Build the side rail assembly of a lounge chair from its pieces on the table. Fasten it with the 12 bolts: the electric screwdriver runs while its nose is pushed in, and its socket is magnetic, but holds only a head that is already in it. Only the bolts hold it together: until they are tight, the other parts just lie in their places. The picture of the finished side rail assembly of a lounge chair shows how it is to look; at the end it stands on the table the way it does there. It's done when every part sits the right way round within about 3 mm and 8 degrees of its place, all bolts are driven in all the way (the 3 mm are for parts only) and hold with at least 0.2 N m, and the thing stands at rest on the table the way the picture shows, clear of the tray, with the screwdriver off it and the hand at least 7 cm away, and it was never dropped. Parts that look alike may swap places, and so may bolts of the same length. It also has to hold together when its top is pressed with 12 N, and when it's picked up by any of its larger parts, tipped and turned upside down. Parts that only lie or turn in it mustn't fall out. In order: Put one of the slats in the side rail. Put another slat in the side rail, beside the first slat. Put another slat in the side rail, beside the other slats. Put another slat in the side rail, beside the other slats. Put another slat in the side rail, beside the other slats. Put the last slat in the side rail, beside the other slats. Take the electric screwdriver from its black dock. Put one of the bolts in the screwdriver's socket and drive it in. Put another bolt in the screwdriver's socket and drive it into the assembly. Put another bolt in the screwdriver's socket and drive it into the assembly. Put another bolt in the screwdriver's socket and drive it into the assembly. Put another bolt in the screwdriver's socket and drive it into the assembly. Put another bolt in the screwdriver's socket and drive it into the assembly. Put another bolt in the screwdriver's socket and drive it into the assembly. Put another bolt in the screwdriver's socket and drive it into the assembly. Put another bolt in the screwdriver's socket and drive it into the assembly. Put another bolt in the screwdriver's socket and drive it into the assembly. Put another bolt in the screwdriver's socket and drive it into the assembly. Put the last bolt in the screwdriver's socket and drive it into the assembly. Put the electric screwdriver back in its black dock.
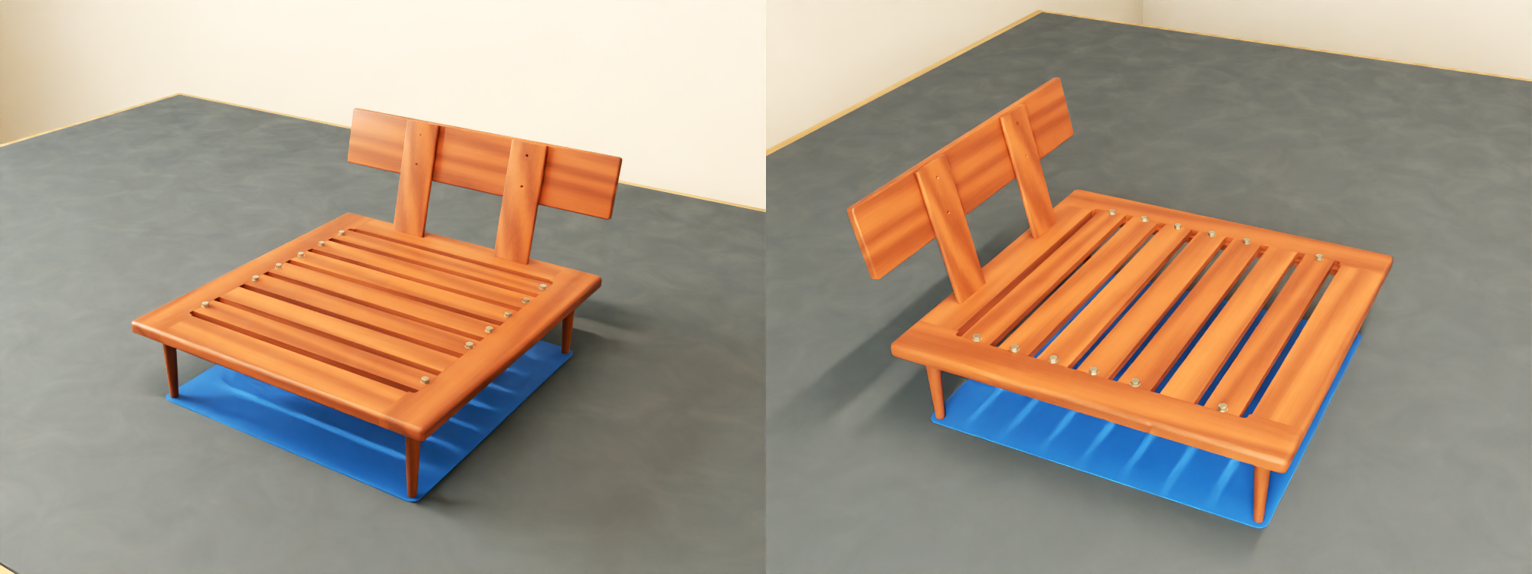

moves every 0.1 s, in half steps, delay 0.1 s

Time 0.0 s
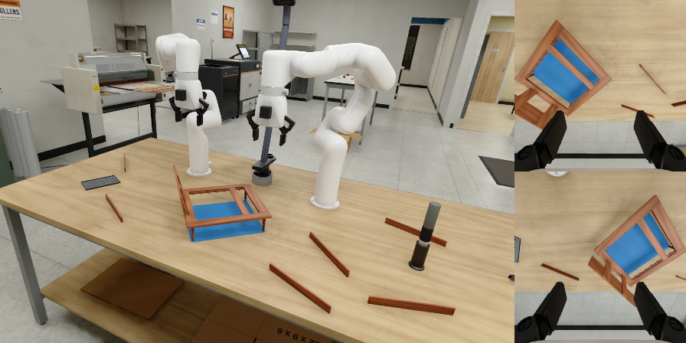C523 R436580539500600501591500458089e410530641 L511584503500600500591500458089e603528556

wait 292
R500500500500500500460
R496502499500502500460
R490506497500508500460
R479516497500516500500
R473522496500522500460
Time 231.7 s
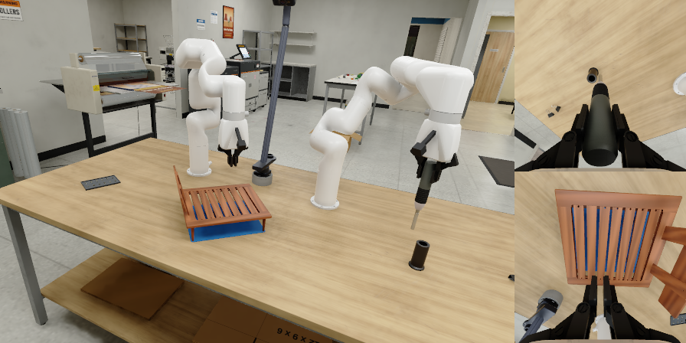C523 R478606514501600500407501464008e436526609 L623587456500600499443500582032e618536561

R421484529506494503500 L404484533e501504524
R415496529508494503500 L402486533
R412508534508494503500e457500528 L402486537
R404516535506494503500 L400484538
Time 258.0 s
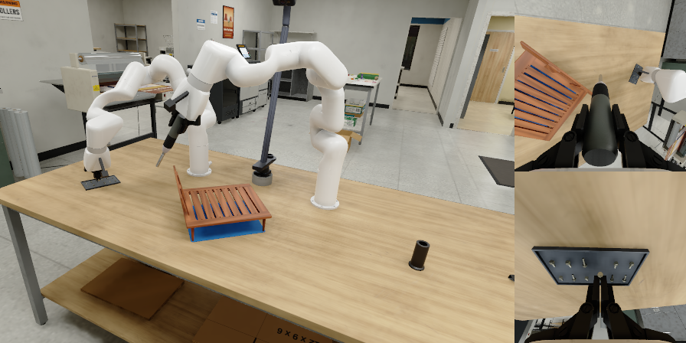C523 R324655572476593528425500434002e387539628 L433574498451586515423449538032e556530541

R524464469493490493500 L458540500502484518500
R533468459489488489500 L464538503502488514500
R543476446486486484500e515492506 L469540506502492512500
R550482437483484480500 L473532508501494508500
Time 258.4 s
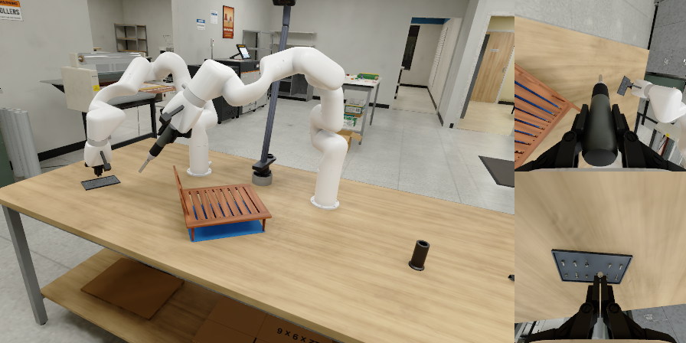C523 R330648564480596519430500428002e392535629 L424583498440579511426439528032e554530542

R551482431483480478500 L479522507
R555482428483478476500 L485512506
R561484425483478476500 L494512503500500502500
R562484421483478476500
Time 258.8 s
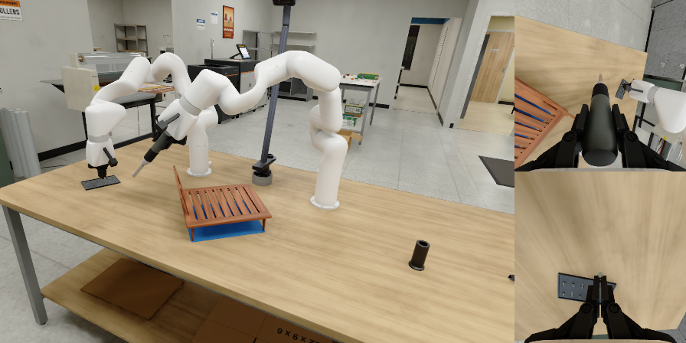C523 R342644549495600505442501418002e390537631 L420588499438578510426438526032e551532541

R558484422485480476500 L500500502
R560484421486480474500
R563486427486478474500
R563486427486478472500
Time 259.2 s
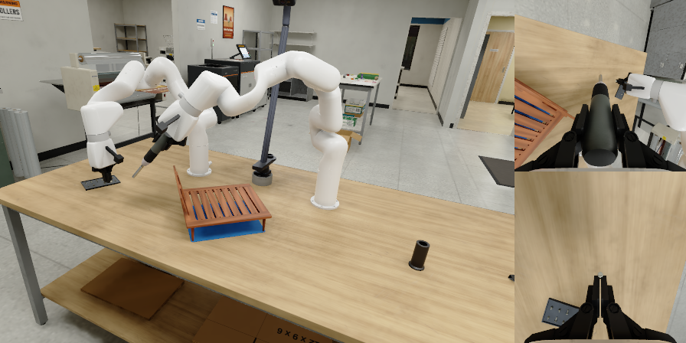C523 R355640532513599494456501410002e381543631 L420588499438577510427437526032e551532541

R561484429488480473500
R561482429490480473500
R558482434493480475500
R553482441495482476500
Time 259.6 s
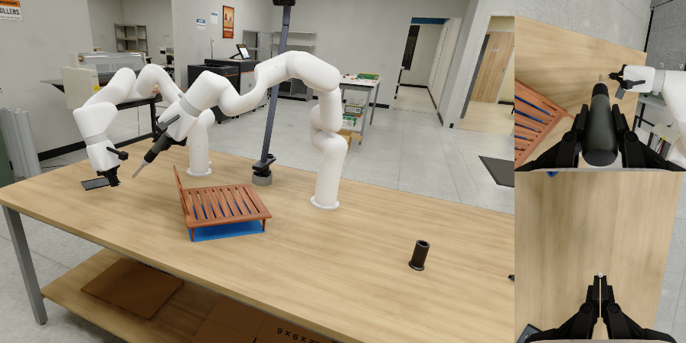C523 R369636517534594490471500404002e372552625 L420588499438577510427437526032e551532541

R552480449495484480500
R541480460496488484500
R534478471496492488500
R524480483499496492500
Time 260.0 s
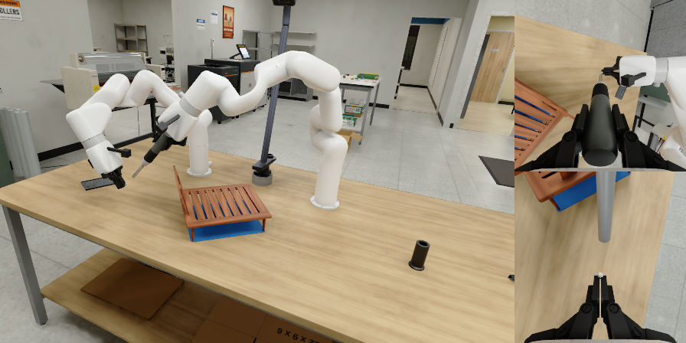C523 R379632507548588492482501402002e367559617 L420588499438577510427437526032e551532541

R515484492
R510490497
R506492497
R504496499
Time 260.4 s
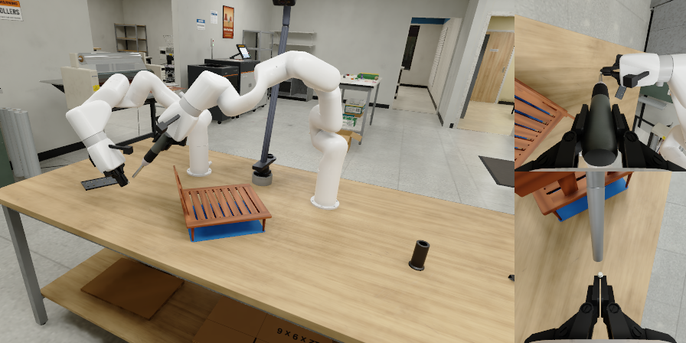C523 R382629505550586492483501401002e367560615 L420588499438577510427437526032e551532541

hold
hold
hold
hold
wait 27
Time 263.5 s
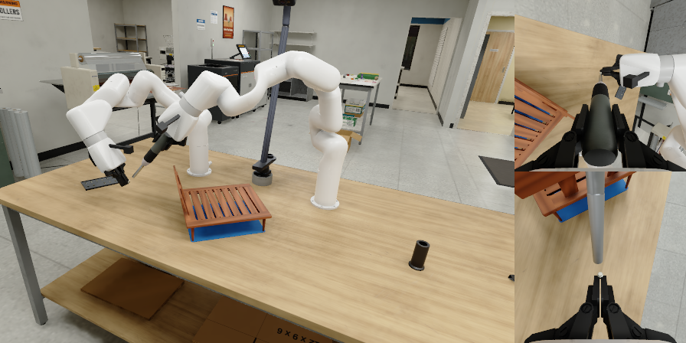C523 R383629505550586492483501401002e367559615 L420588499438577510427437526032e551532541

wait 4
R502496500e504492499
R506494501
R510490501
R510488501
R510486499
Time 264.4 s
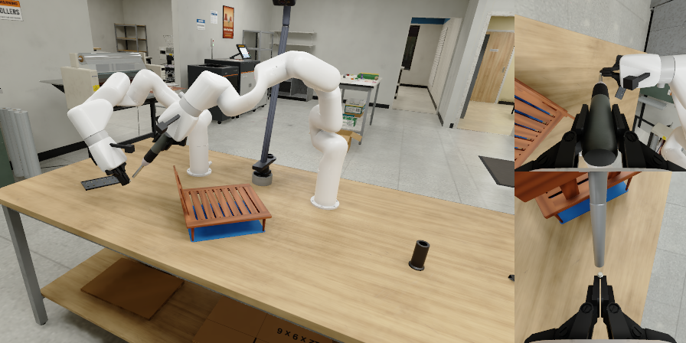C523 R384628505550586492483501401002e368558615 L420588499438577510427437526032e551532541

R508490501
R506492501
R504492501
R504494501
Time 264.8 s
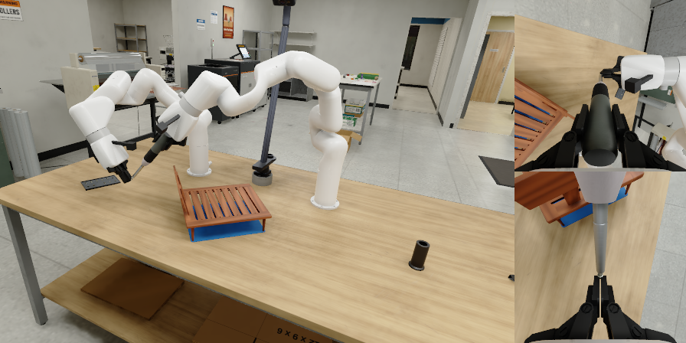C523 R386625505550586492483501401002e369557615 L420588499438577510427437526032e551532541

R502496500
R504498499
R504496497
R504496497
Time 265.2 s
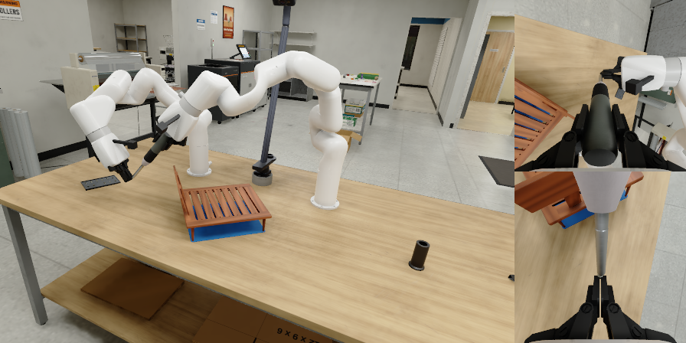C523 R386624505550586492483501401002e369557615 L420588499438577510427437526032e551532541

R506498497
R506500497
R506502499
R504500499501500506500
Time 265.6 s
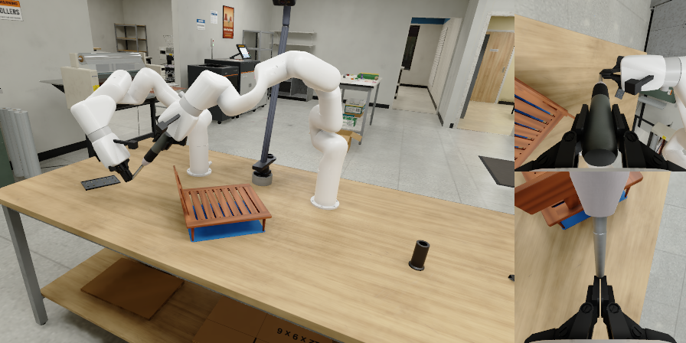C523 R387624505550586492483501401002e369557615 L421588499438577510427437526032e551531541

R502498500502498514500 L498500500498502502500
R502494500502498516500 L498496500491512505500
R502496502502500514500 L498498500483522506500
R500498500502500512500 L498498500477528507500
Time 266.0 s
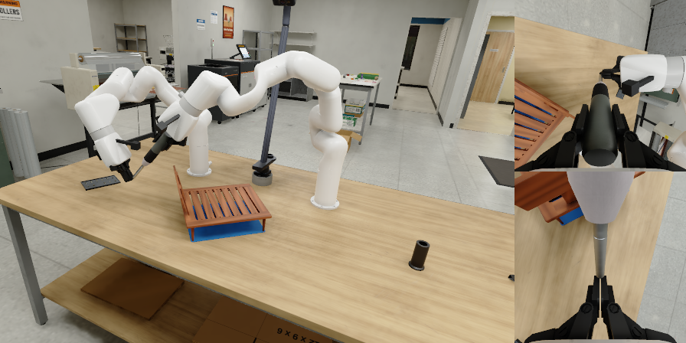C523 R387624505543590493483501401002e372553614 L421588499438578510428438531032e551532541

R500498500501500510500 L498498500475528507500
L498496500476528505500
L500496498476528505500
R498500500 L500498498477530507500
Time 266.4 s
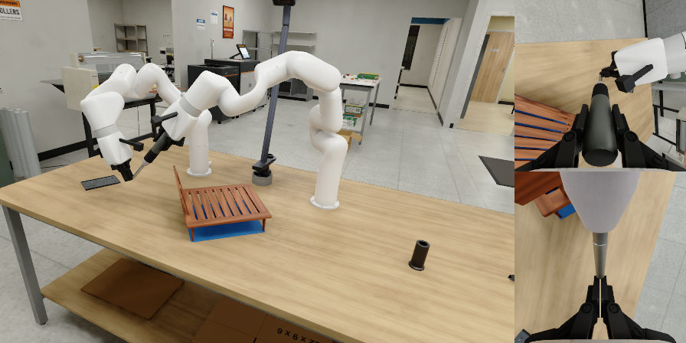C523 R387623505536593494483500401002e374551614 L420588499438578510439444556032e551532541

L500498500477530507500
L498496500474528505500
R500500500 L500496500476528505500e499500506
L501498496479528507500
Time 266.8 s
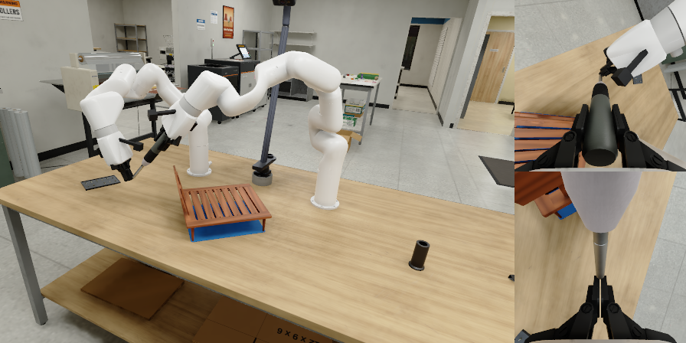C523 R387623505536593494483500401002e374551614 L420588499438577510456454577032e551532540

L499496496476528505500
R498498500503500506500 L498496500474528505500
R498496500504500512500 L498498500474528505500
L502498498477528507500
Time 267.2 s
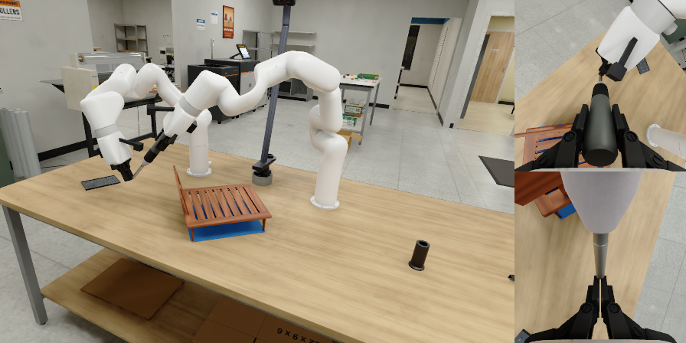C523 R387623505535594494483501401002e374550614 L420588499438577510476468592032e551532541

L500498498476526505500
R498500502 L498498500484516504500
hold
L501498496498500502500
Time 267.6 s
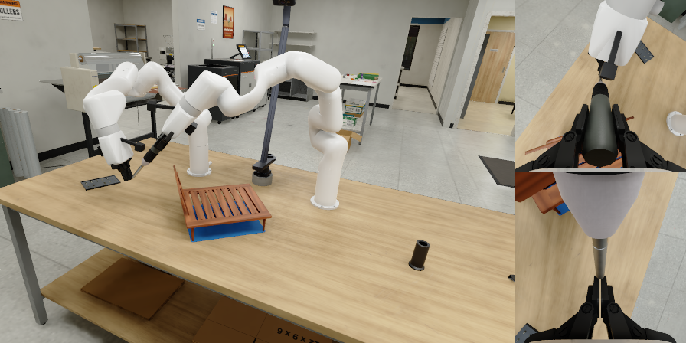C523 R387623505531595495483501402002e376549613 L420588499437577510494482598032e551532540

hold
R500500500
L500498498
hold
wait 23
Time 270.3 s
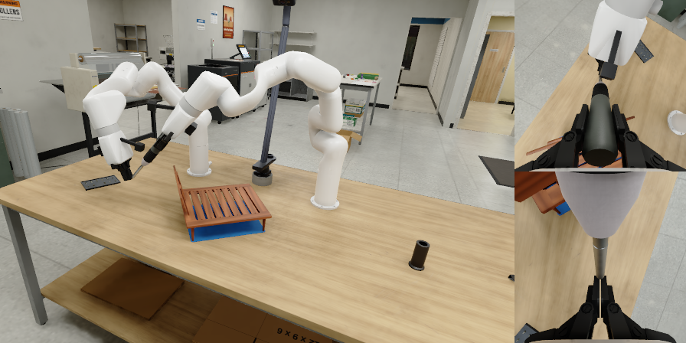C523 R387623505531595495483501402002e376549613 L420588499437577511495482598032e551532540

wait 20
R500502500500500500514
R500502500500500500503
hold
hold
hold
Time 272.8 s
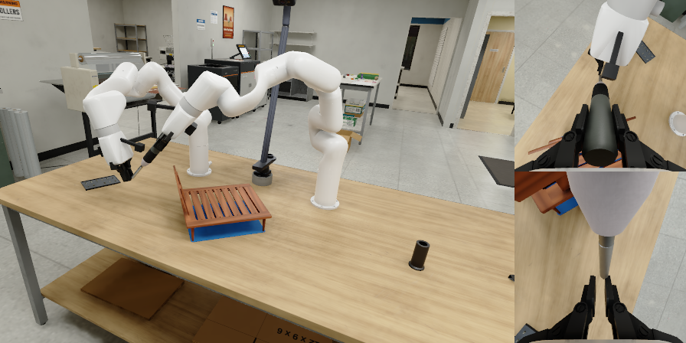C523 R387623505531595495483501402008e376549613 L420588498437577510494483598032e551532540

L502498500
R498502502 L502496502
R496506503 L504492501500500500500
R491510505500500502500 L508488503
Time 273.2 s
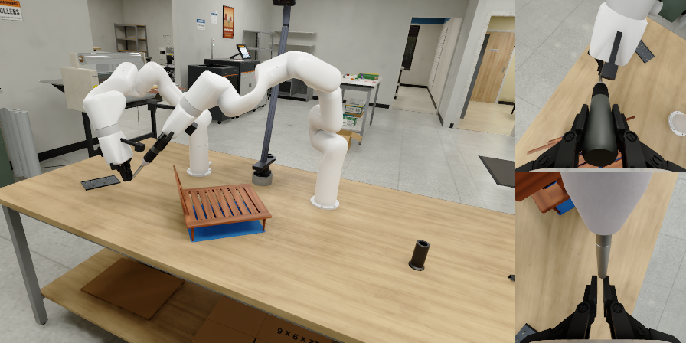C523 R386624505531595495483501402008e376549613 L420588499437577510494483598032e552531540

R479512511501502504500 L517478508500498498500
R468516520501506508500 L526472515499494494500
R456522532501510510500 L534466526498492488500
R447524541504512514500 L541460537498490484500
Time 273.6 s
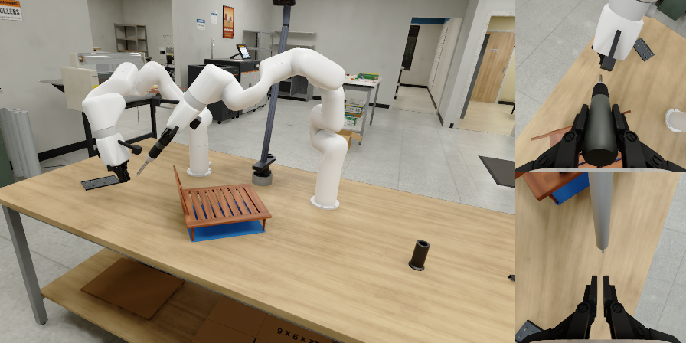C523 R381627508527596495480501402008e376549615 L425583501440579507491484598032e555530542

R434526553504516518500 L545454549498486482500
R434528561505518520500 L550450556499482478500
R429532570507520521500 L551450566501482474500
R429530570509520521500 L551454566500480472500
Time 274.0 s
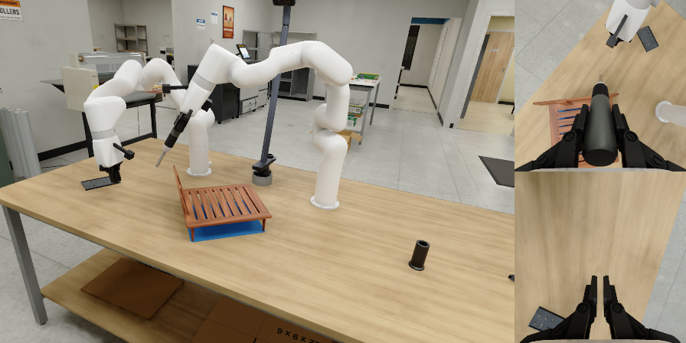C523 R367633520514599496468501405008e379545623 L435574512453588500477487596032e563527547

R429524572509520521500e537472521 L542470559501480474500
R427522574509520521500 L531486552503480473500
R425526575511520521500 L520510542504480471500
R427530570513520520500 L508532531504480471500
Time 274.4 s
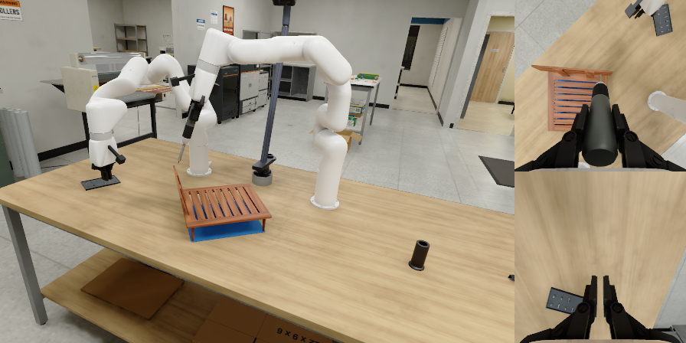C523 R351639536498600502453501412008e386539628 L444569524472596495460493592032e565526550

R427530570511520521500 L498556518506482473500
R427528576513522520500 L487572510507484475500
R427524576515522520500 L484576504505486479500
R433522572515518518500 L485570506506488485500
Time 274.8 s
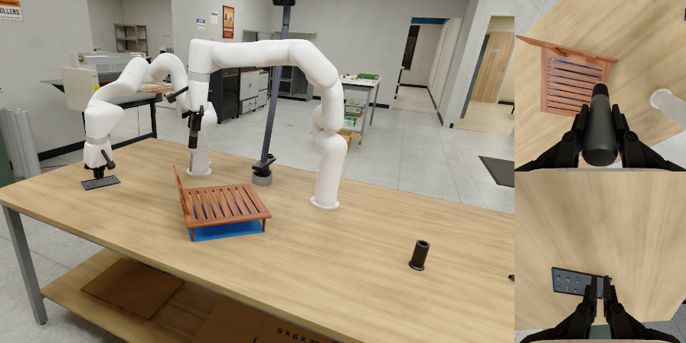C523 R335645552484598513440501420008e389537628 L443581527492600497447498585032e554530548

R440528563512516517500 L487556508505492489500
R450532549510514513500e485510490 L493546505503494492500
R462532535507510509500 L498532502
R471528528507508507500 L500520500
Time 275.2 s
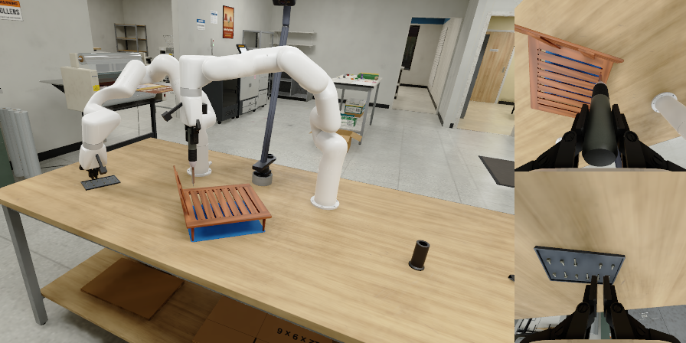C523 R322651565476594523431500428008e387538627 L441593528500600500442500582032e546533546

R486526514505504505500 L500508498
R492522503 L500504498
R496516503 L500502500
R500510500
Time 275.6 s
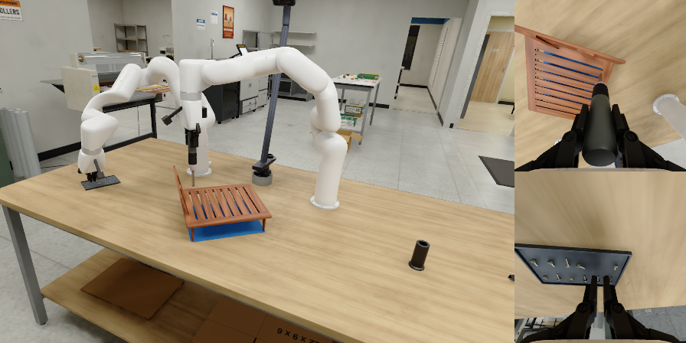C523 R319657568474593527429500430008e383541626 L441596528500600500442500582032e546533546

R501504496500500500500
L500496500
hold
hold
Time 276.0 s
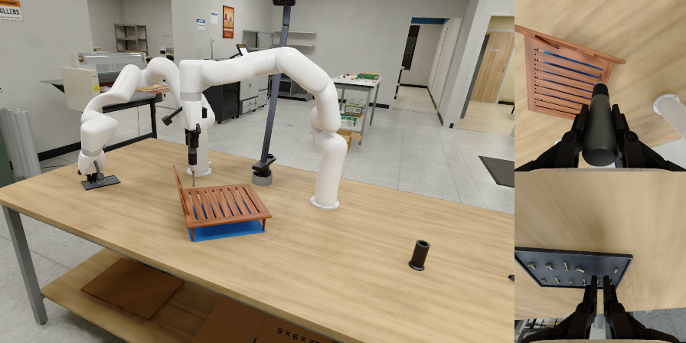C523 R319658568474593527428500430008e382542626 L441596528500600500443500582032e546533546

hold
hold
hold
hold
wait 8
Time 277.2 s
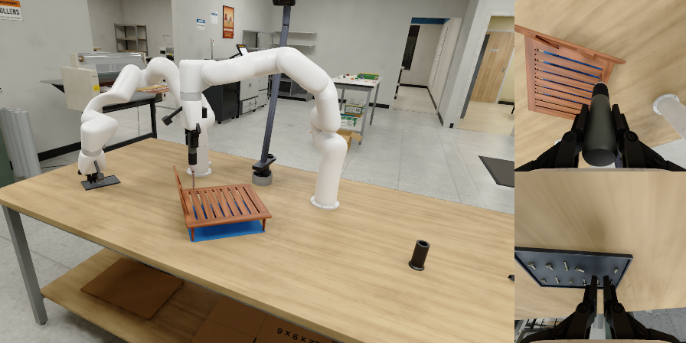C523 R319658568474593527429500430008e382542626 L441596528500600500442500582032e546533546

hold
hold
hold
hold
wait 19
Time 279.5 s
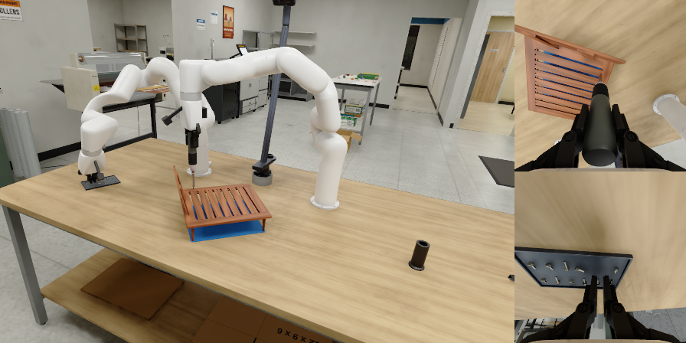C523 R319658568474593527429500430008e382542626 L441596528500600500442500582032e546533546

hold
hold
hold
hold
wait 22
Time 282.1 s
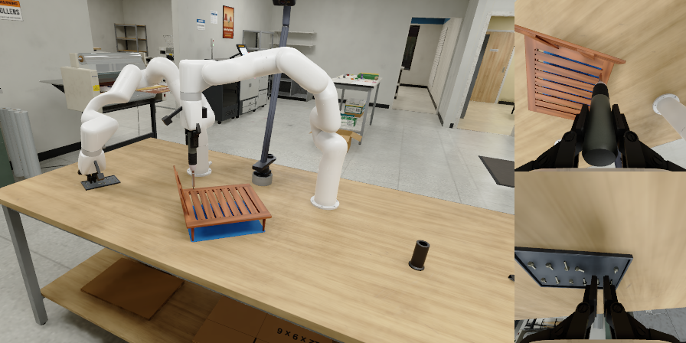C523 R319658568474593527429500430008e382542626 L441596528500600500442500582032e546533546

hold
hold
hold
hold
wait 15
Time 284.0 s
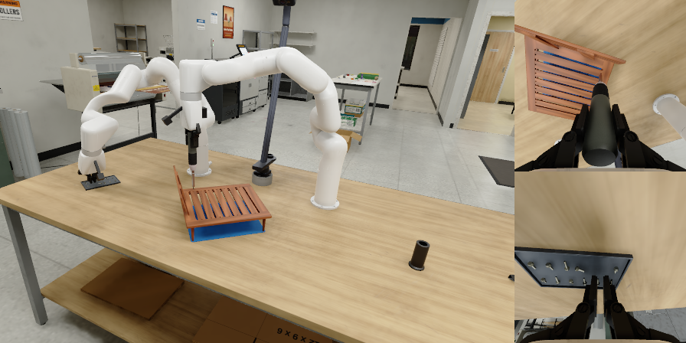C523 R319658568474593527429500430008e382542626 L441596528500600500442500582032e546533546

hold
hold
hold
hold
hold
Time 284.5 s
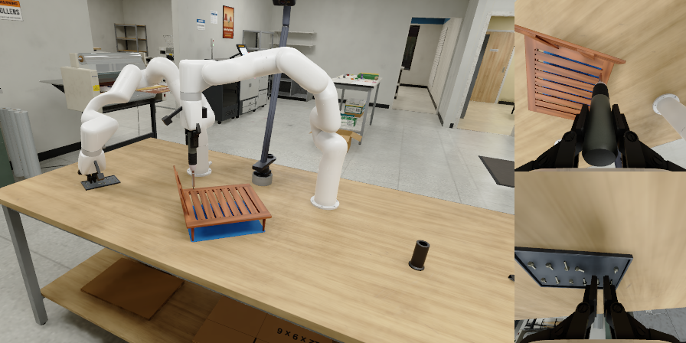C523 R319658568474593527429500430008e382542626 L441596528500600500442500582032e546533546

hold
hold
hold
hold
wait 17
